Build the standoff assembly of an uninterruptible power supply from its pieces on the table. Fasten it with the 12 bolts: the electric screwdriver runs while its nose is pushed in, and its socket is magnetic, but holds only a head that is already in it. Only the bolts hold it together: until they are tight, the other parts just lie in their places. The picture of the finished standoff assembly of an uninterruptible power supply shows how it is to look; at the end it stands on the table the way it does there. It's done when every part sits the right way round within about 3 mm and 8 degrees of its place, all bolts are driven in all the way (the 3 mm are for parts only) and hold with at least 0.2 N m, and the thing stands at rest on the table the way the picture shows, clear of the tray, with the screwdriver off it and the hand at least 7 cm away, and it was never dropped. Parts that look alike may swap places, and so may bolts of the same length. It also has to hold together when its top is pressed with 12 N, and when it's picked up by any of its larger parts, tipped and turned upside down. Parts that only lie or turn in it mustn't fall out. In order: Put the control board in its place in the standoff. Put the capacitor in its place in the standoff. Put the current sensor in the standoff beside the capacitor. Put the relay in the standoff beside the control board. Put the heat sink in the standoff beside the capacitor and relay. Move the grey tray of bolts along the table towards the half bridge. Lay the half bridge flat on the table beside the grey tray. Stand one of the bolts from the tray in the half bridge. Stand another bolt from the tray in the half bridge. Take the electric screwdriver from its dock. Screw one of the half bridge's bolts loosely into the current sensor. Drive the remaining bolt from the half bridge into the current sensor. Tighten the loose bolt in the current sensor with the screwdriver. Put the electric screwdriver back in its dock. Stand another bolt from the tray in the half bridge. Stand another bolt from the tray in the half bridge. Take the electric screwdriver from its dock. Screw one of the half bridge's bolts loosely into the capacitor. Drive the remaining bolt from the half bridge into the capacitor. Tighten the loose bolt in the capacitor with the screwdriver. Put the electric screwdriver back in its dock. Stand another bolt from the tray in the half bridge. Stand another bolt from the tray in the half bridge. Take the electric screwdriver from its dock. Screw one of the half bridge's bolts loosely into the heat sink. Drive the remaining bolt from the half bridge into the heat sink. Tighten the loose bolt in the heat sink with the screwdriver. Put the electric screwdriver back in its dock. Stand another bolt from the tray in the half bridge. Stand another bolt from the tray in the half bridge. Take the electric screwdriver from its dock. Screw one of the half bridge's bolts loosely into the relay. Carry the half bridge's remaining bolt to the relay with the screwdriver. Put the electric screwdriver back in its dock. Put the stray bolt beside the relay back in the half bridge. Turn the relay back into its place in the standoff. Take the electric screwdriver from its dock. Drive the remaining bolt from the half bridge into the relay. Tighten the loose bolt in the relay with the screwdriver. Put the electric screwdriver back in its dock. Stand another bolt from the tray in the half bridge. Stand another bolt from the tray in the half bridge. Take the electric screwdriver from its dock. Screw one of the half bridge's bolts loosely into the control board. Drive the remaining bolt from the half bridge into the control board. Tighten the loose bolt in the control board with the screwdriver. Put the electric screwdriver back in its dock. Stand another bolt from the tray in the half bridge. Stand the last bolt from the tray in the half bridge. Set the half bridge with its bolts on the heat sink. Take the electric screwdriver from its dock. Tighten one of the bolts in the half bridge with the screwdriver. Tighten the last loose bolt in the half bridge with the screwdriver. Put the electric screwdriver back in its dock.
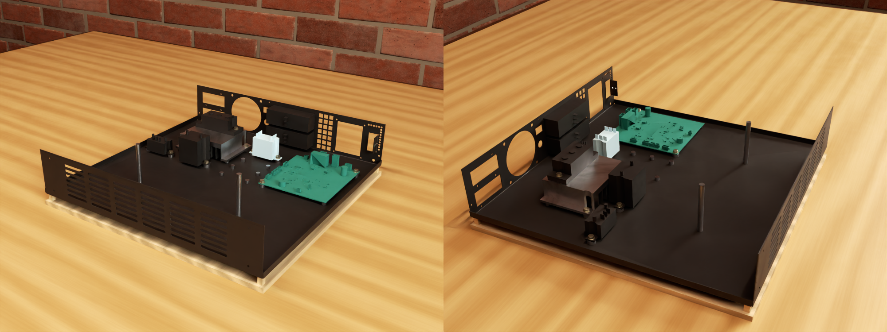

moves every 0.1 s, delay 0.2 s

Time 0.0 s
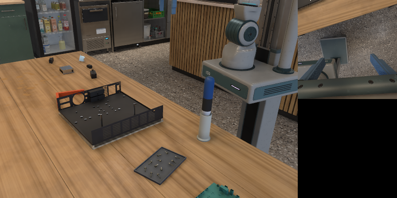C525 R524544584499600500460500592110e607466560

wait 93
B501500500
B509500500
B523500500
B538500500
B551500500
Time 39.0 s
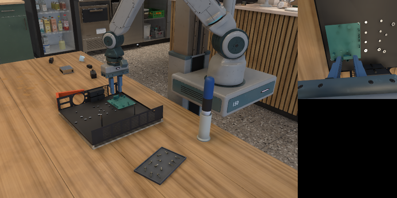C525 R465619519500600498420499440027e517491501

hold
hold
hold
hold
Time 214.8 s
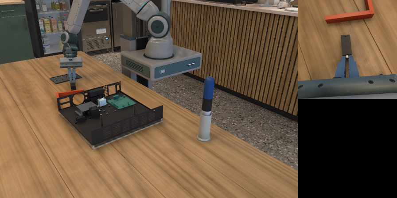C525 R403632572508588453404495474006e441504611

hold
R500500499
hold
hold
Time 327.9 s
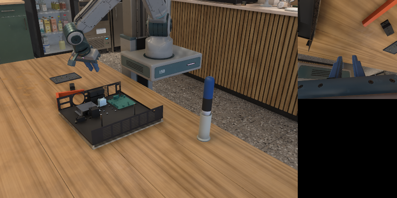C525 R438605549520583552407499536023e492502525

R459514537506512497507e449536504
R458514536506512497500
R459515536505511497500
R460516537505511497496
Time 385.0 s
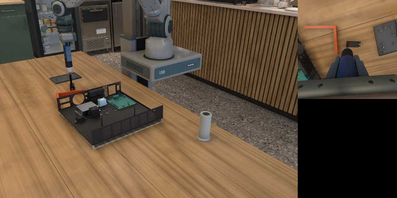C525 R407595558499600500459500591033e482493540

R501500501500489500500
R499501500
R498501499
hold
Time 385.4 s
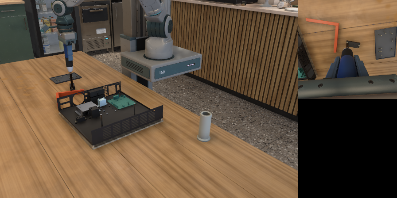C525 R407595558499600500446500584033e482491542

R499500500
hold
hold
hold
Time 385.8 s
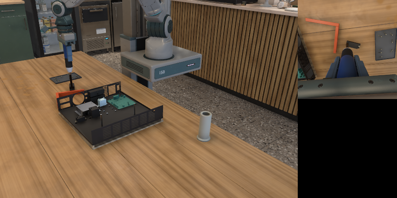C525 R407595558499600500445500584033e482492542

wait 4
R500498500
R500497500
R500495500
R500490500
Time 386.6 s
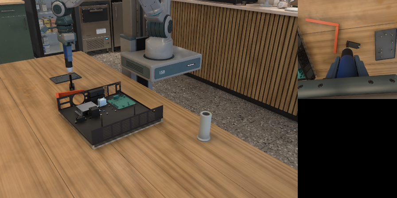C525 R407595558499600500445500584033e482492542

R501485499500499500500e507496501
R505477492500495500500
R509470481500489500500
R514466470500482500500
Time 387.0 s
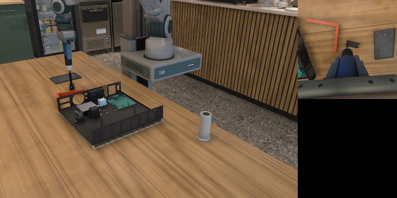C525 R407592558499600500445500583033e483491542

R518468464500477500500
R520474459500475500500
R520481456499474500500e521493504
R520490454499472500500
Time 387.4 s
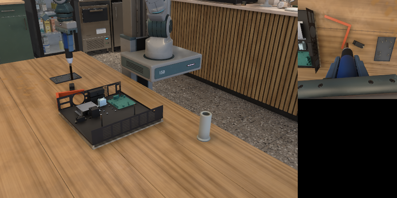C525 R412580547499600500427499569033e493485546

R521496452500471500500
R522498452500471500500
R522498451500471500500
R522499451500470500500
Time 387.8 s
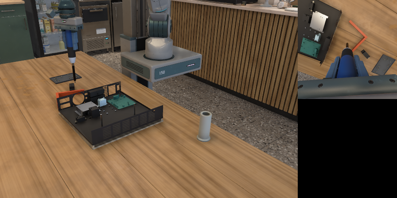C525 R420575528499600499407499536033e500483547

R522500451500470500500
R523500450499470500500e507506488
R524500451499471500500
R524500452500471500500
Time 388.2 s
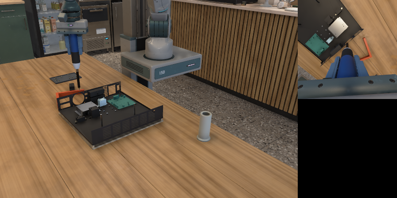C525 R429575508499600500400499494033e503484544

R522501454500472500500
R517504463500477500500
R513508473499484500500
R508513485499491500500
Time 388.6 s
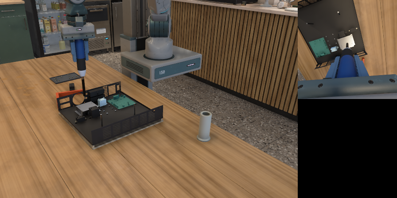C525 R439575488499600500411499455033e505487539

R504516494
R501515499500499500500
R499510500
R499505501
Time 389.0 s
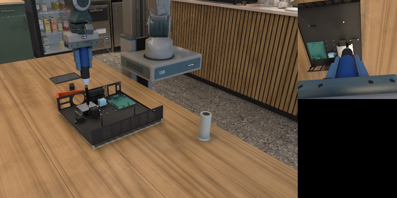C525 R443580480500600499419499441033e505490535

hold
hold
hold
hold
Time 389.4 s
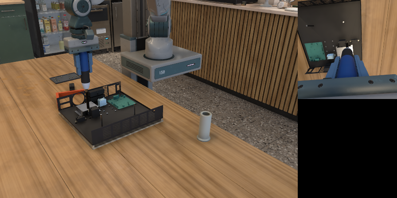C525 R442584480500600499419499441033e505491534

hold
hold
hold
hold
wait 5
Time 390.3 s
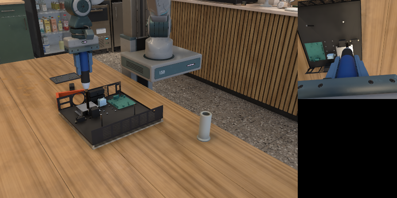C525 R442584480499600499419499441033e505491534

hold
hold
hold
hold
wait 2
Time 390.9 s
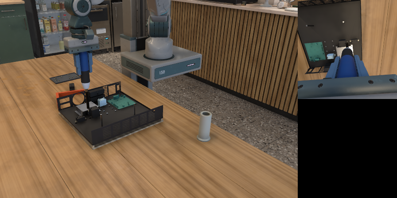C525 R442584480499600499419499441033e505491534

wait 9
R501503501
R501508502
R502511502
R501511501
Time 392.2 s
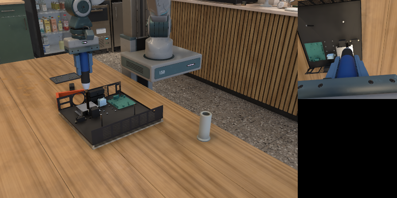C525 R442585480499600499419499441033e505491534

R501509500
R501506500
R501504500
R501502500
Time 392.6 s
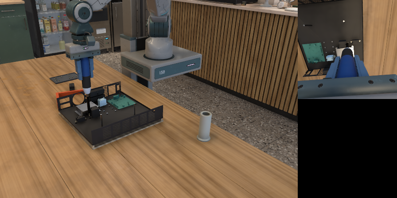C525 R443589480499600499419499441033e504492533

R501501500
R500500500
R500500500
Re502502498
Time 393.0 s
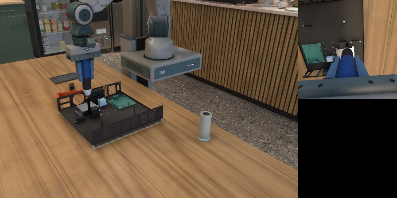C525 R443590480499600499419499441033e504493532

hold
hold
hold
hold
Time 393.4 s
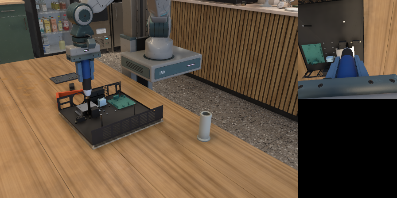C525 R443591480500600499419499441033e505493532

hold
R500499501
R500500501
R500501500
R500501500
R500501500
R500501501
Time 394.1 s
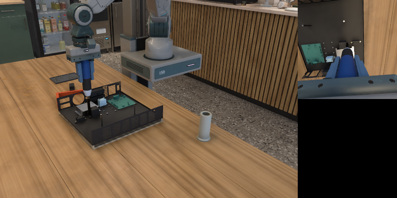C525 R443591480499600499419499441033e505493531

R500501500
hold
R501500500
hold
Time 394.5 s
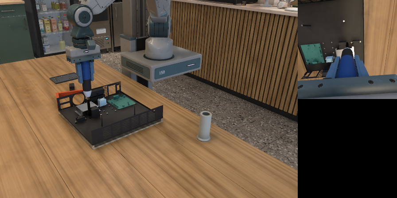C525 R443592480500600499419499441033e504494531

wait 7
R500499501
R500498500
R500497500
hold
hold
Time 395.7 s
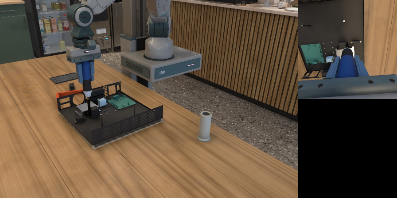C525 R443592481499600499419499441033e504494531

R500500500
R500501500
R500501500
R500500500
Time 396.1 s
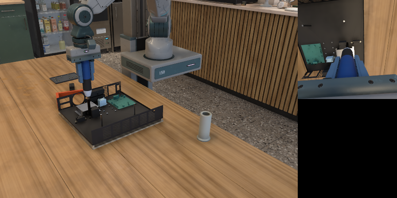C525 R443592480499600499419499441033e504494531

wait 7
R500500500
hold
R500501500
R500502500
R499503500
R499504500
hold
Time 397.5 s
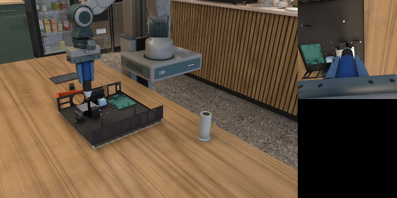C525 R443592480500600499419499441033e504494531

R500503500500500500500
hold
hold
hold
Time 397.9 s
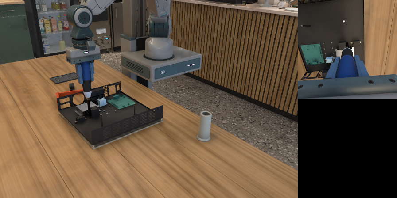C525 R443593480500600499419499441033e504494531

hold
R500501500
R500499500
hold
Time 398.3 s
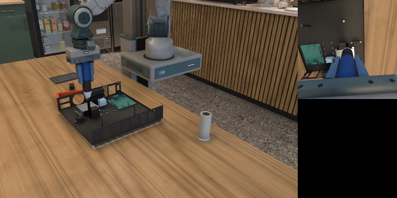C525 R443593480500600499419499441033e504494531

hold
hold
hold
hold
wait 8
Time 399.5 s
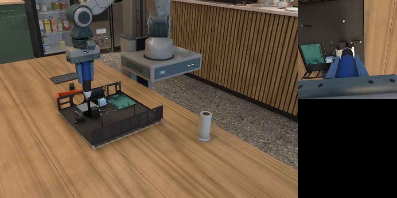C525 R443592480500600499419499441033e504494531

hold
hold
hold
hold
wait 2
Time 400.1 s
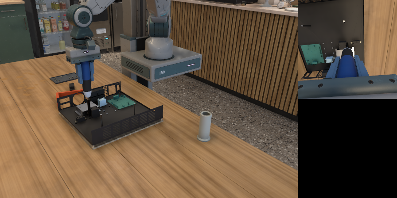C525 R443592480500600499419499441033e504494531

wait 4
R500500500
R500499501
R500497501
R500496500
R500494500
R499492499
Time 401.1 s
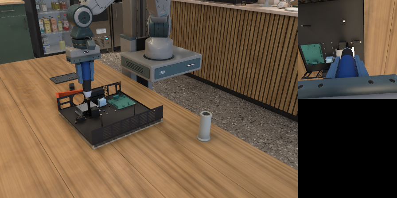C525 R443592481500600499419499441033e504494531

R498491499
R498490499
R499487500
R500480500
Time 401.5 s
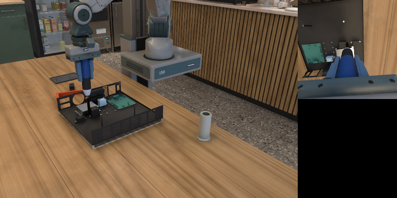C525 R443590480500600499419499441033e504493532

R499474500500501500500
R497471504500504500500
R495472511500508500500
R492474519500514500500
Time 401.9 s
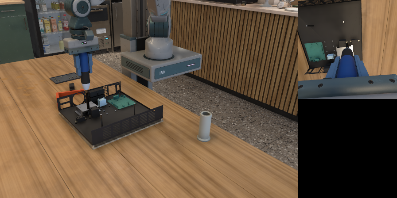C525 R442583480500600499419499441033e504491534

R488478527500520500500e504489512
R484483535500526500500
R483487540500530500500
R481491543500532500500
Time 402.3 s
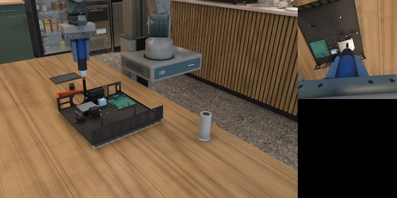C525 R439573487500600499410499457033e505487539

R481494543500532500500
R481496542501532500500
R481496541501532500500e498498504
R481497541500531500500
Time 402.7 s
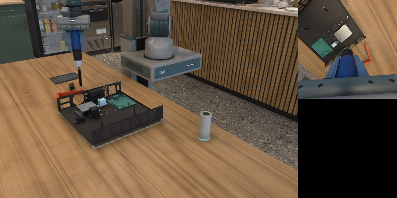C525 R432569502500600499400499494033e505483545

R481498541500531500500
R481498542500532500500
R482498542500532500500
R483500543500531500500e492503498
